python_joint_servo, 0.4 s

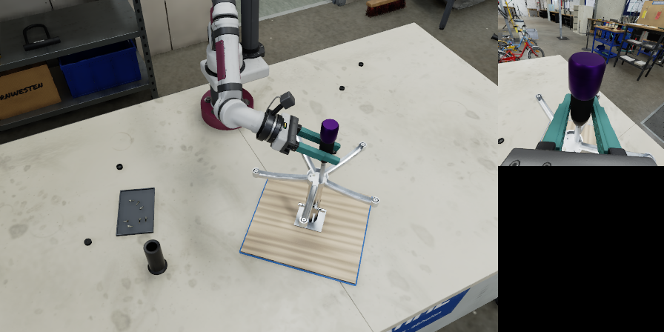R joints 21 30 102 60 78 30, 505 41 277, 52 77 -37, 82 -57 0, 31. Camera 1041 -421 1014, -59 28 -75, 43 90 0
arm.servo_j([0.363, 0.529, 1.780, 1.043, 1.359, 0.530])
arm.gripper.move(0.031)

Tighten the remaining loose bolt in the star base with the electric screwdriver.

arm.servo_j([0.363, 0.537, 1.788, 1.049, 1.355, 0.515])
arm.gripper.move(0.000)
